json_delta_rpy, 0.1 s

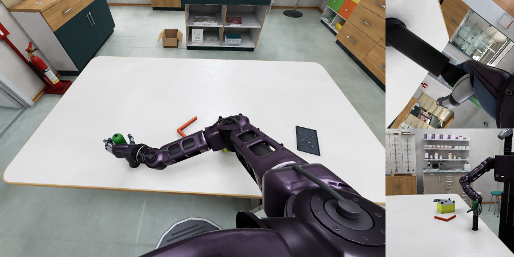R 516 142 894, 97 17 -19, -18 98 -3, 55, tips 13 5 105, 17 75 106, 3 72 106, -10 70 102, -23 84 88. Base. Head -18 54. Camera 121 -24 1416, 56 -18 -81, -31 -95 0

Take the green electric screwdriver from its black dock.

{"arm": {"grip": 0.61, "thumb": {"thumb_x": 0.0, "thumb_y": 1.2, "thumb_z": 0.0}, "index": {"index_x": 0.0, "index_y": -1.8, "index_z": 0.0}, "middle": {"middle_x": 0.0, "middle_y": -1.6, "middle_z": 0.0}, "ring": {"ring_x": 0.0, "ring_y": -1.6, "ring_z": 0.0}}}
